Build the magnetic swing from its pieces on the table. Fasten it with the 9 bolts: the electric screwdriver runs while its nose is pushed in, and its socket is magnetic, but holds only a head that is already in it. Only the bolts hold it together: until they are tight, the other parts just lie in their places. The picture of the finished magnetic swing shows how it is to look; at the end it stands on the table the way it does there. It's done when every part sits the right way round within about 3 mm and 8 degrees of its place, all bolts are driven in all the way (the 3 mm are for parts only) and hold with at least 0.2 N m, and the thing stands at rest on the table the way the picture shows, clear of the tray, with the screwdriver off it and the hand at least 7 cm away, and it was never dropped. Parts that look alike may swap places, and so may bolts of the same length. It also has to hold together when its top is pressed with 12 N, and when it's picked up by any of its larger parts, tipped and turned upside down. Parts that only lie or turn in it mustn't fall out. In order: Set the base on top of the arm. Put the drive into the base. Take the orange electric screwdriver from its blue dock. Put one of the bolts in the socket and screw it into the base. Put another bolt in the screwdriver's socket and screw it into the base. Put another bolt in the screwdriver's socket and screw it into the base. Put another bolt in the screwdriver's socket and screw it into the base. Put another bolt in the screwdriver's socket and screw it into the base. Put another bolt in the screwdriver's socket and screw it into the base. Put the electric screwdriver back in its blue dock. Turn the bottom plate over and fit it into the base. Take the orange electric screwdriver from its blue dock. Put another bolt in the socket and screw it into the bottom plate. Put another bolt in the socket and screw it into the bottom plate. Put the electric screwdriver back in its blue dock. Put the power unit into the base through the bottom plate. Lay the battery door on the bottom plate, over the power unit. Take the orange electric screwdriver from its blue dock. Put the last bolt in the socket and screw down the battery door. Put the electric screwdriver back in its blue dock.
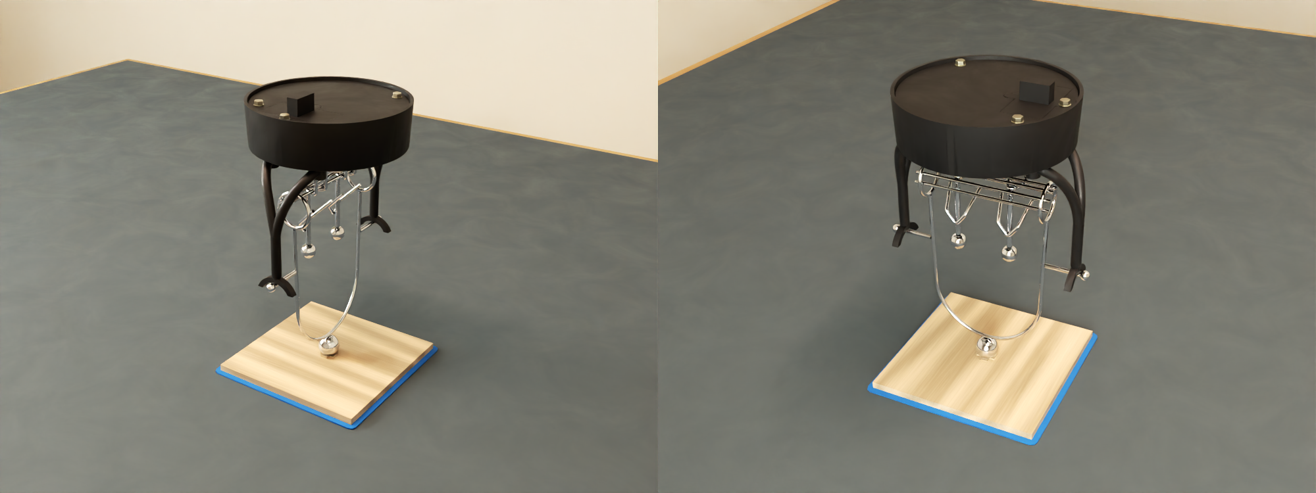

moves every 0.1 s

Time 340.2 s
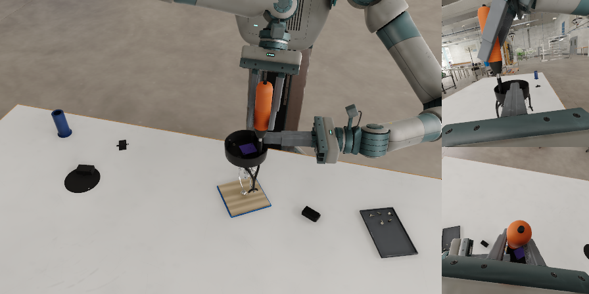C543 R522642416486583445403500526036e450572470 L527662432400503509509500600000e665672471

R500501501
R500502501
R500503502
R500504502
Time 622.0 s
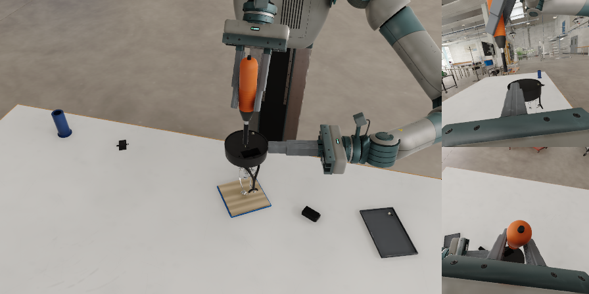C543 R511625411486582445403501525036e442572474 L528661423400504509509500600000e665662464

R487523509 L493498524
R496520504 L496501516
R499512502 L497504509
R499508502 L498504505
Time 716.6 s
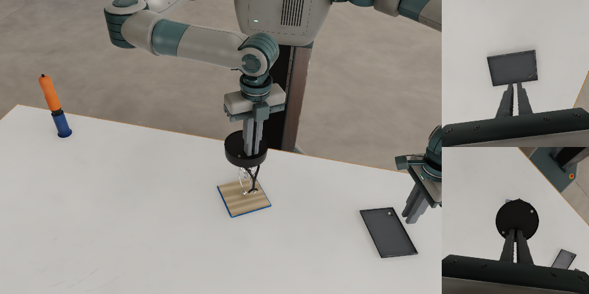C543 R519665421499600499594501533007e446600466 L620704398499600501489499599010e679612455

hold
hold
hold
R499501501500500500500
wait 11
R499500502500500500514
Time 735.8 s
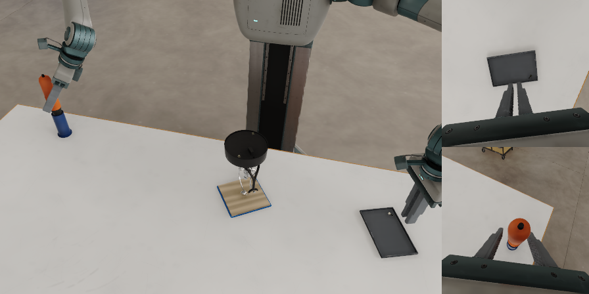C543 R361685499444582494491500600067e384605583 L620703398500600501489499599010e679612455

R496506501500500500497
R498503500
R499501500
hold
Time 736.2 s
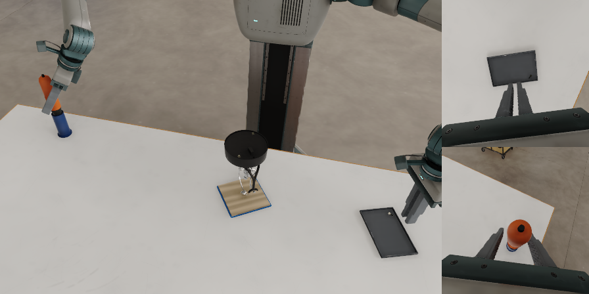C543 R360686499444582495491500600062e384605582 L620703398500600501489499599010e679612455

hold
hold
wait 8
R500499501500500500460
R500499501500500500460
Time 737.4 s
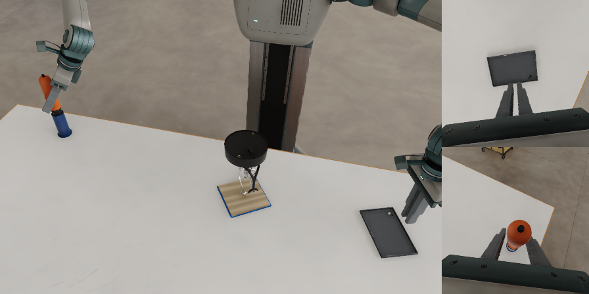C543 R359686499444582495491500600037e384605582 L620703398500600501489499599010e679612455

R501499501500500500460
R501499501499500500490
R501499501499500500490
R501499501500500500490
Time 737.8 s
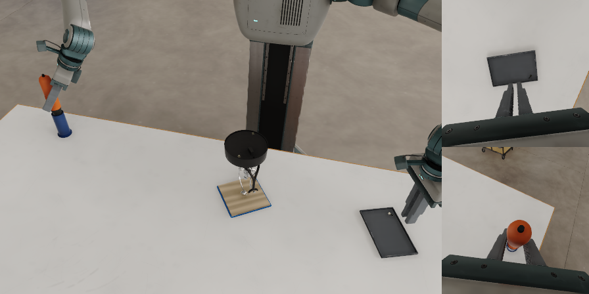C543 R359686499444582494491501600036e384605583 L620703398500600501489499599010e679612455

hold
hold
hold
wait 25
R500496501 L500500502500502500500
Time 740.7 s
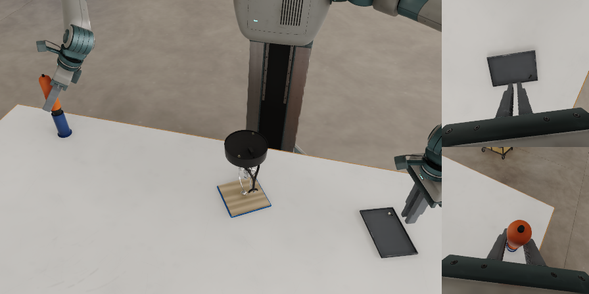C543 R359686499443582494491500600036e384605582 L620703398500600501489499599010e679612455

R500490501 L500501504500506500500
R500478501 L499503508500512500500
R501461501 L498505513499520500500
R502447500 L497507517499528500500
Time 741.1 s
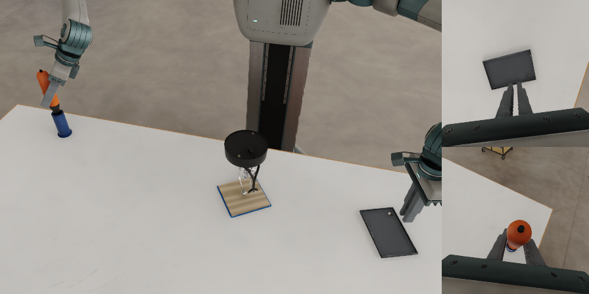C543 R359681500444583494491500600036e385604584 L620704401500600501502499600010e680612455

R503438499 L496509520500533500500
R510438495500498500500 L496508519500533500500
R523444487500496499500 L496507516500528500500
R536454480501493499500 L497505513500522500500
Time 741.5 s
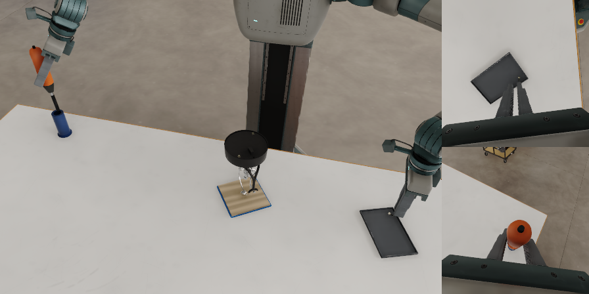C543 R362660498445583493488501599036e385603585 L618707407500600500540500592010e681613457

R548468473502491498500 L499504509500515500500
R554479470502489498500 L500503507500510500500
R558485468501489497500e496490456 L501502505500506501500
R560486468501488497500 L500501503500504501500
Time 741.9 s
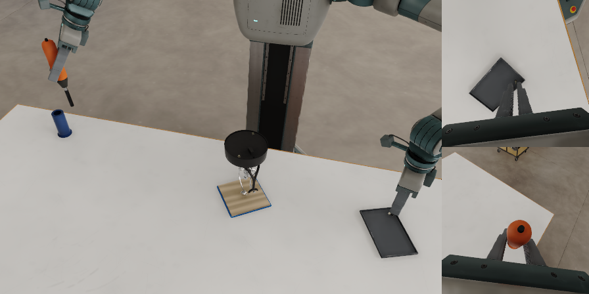C543 R380651487448585488476499597036e383600573 L618709409500600500554500584010e682614457

R560486467501488497500
R560487467501488497500e502487446 L500500501500501500500
R560487467501488497500 Le498500497
R560487468500488498500 L500500501500501500500
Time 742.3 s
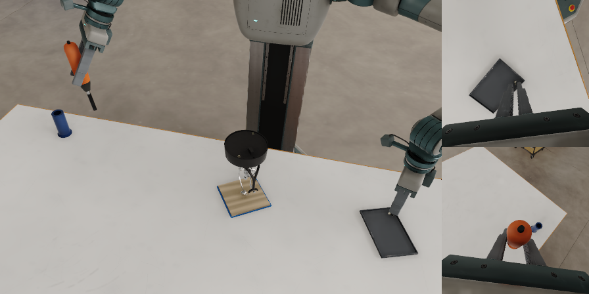C543 R400647475453586482463499593036e383596555 L618709409500600500555500583010e682614457

R561486468500488498500
R560487468500488498500e513484441
R559487468500488498500
R558488469500488498500
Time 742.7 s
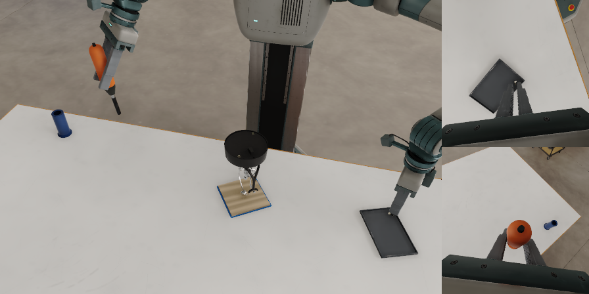C543 R421643463458587476449500586036e387590535 L618709410500600500556500583010e681612457

R557489469500488499500e522486446
R557488469499488499500e525476449
R557486468499488499500e529473451
R558485467499488499500
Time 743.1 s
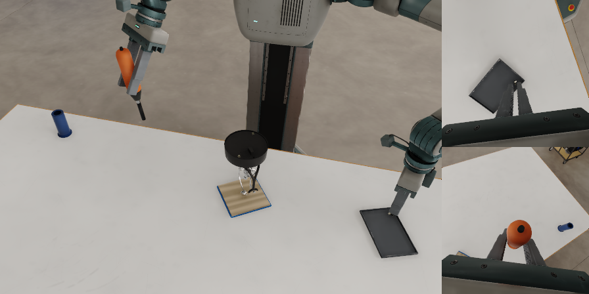C543 R442639451463588470437500578036e396583516 L618709409500600500556500583010e682612457

R559487468499488499500
R559486468498488499500e536486452
R558487469498488500500
R558488470498488500500
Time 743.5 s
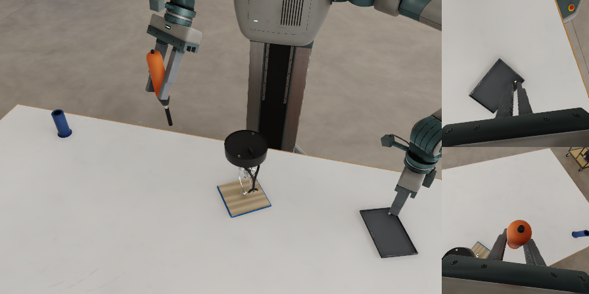C543 R462635439468588464427501568036e408577499 L618709409500600500556500583010e682612457

R558488470498488500500
R558487470498488500500e541490464
R557486469498488500500
R556487469497488501500
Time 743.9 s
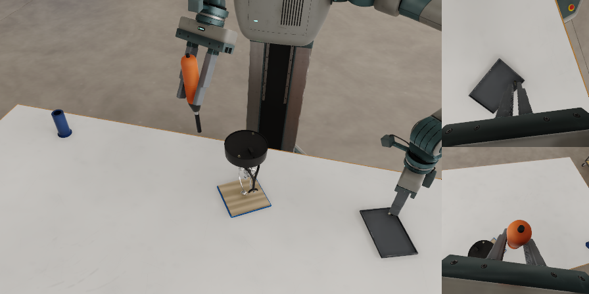C543 R483631427473587458418502557036e423574485 L618710409500600500556500583010e682613457

R555488469497488501500
R556490470497488501500
R557492469497488501500
R557493469496488501500
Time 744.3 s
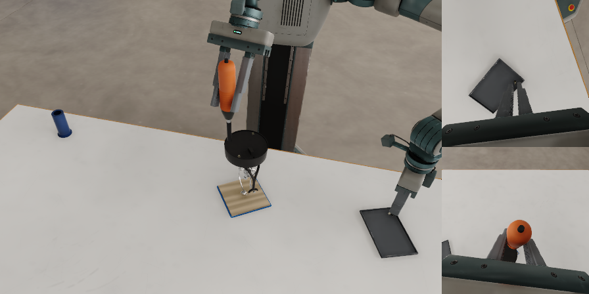C543 R503628415478585453410502544036e439572474 L618709409500600500556500583010e682613457

R558494470496488501500
R554494473496488502500
R546495477497490502500
R535495481497492501500
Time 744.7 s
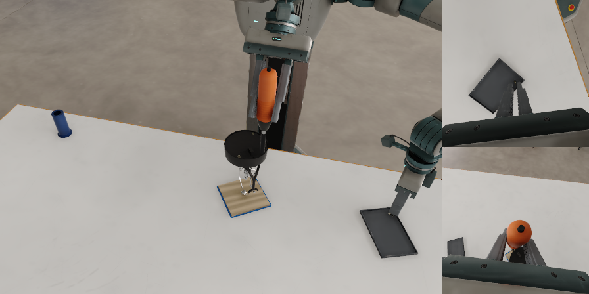C543 R523627405483583447405501531036e454572467 L618710409500600500556500583010e682613457

R523496487498495500500
R514497492498497500500
R508498496499498500500
R504498498
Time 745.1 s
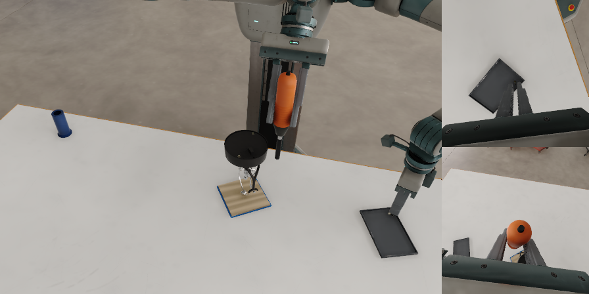C543 R530627400485582445404501526036e460572465 L618709409500600500556500583010e682613457

R502497499
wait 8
R500498502
hold
hold
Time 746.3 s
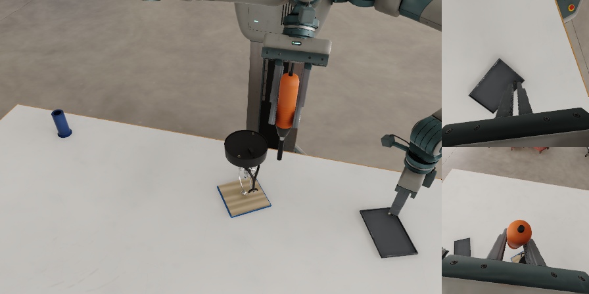C543 R531627400486582445403501526036e461572465 L618709409500600500556500583010e682613457

hold
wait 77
L499502502
L499507502
L499510502
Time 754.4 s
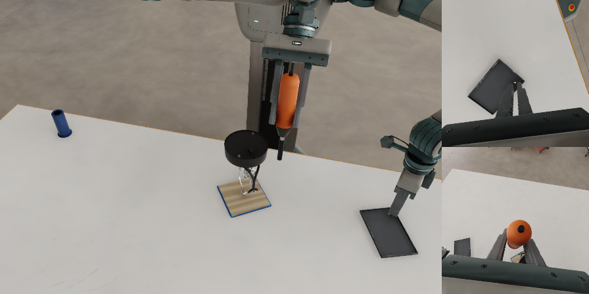C543 R531627400486582445403501526036e461572465 L618711410500600500556500583010e681613457

L499510501
L499507501
L499505501
hold
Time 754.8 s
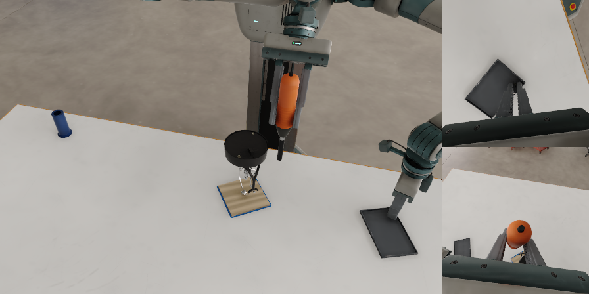C543 R531627399486582445403501526036e461572465 L618714410500600500556500583010e681615457

hold
L500499501
L500499501500500500497
L500499501500500500509
L499499501499500500497
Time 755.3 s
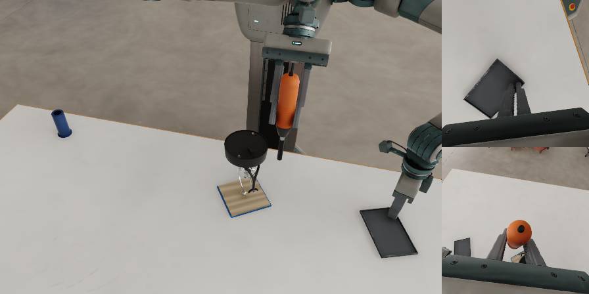C543 R531627400486582445403501526036e461572465 L618714410500600501556499583009e681615456

L499499501499500500497
L499501502500500500497
L500499501
L500499501
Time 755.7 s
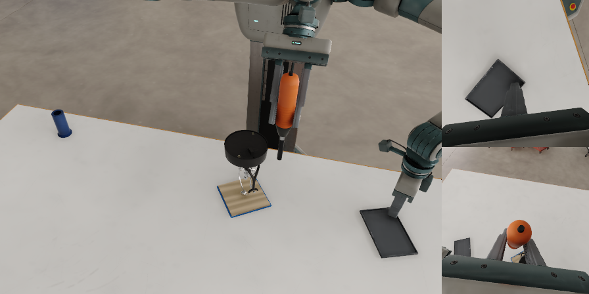C543 R531627400486582445403501526036e461572465 L618714410500600501556499583000e681615456

hold
hold
hold
hold
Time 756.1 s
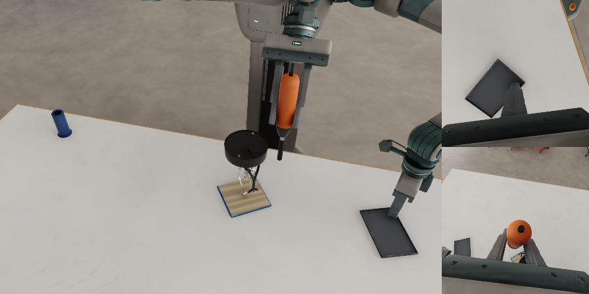C543 R531627400486582445403501526036e461572465 L618714410500600501556500583000e681615457

hold
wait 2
L499499501500500500514
L499499501500500500510
hold
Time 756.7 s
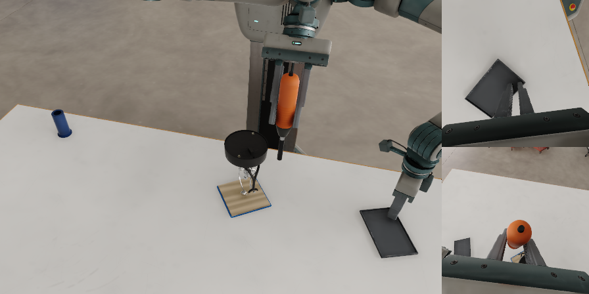C543 R531627400486582445403501526036e461572465 L618714410500600501556499583010e681615457

hold
L500496501
L499491501499500499500
L500487500
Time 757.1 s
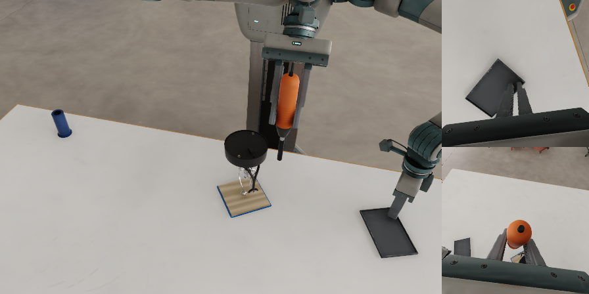C543 R531627399486582445403501526036e461572465 L618713410500600501556500583010e681614457

L502487499497500497500
L504490499497500496500
L503493499497500496500
L502496500498500497500
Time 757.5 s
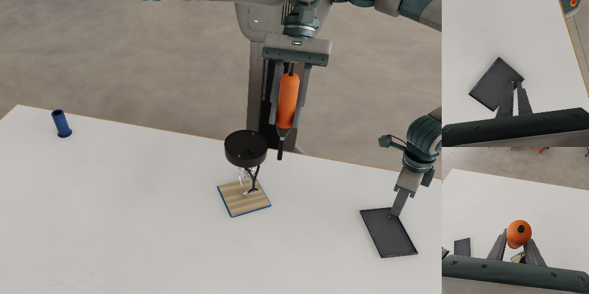C543 R531627400486582445403501526036e461572465 L619709409504600497556500583010e681613457

hold
L500498501499500498500
L500498501
hold
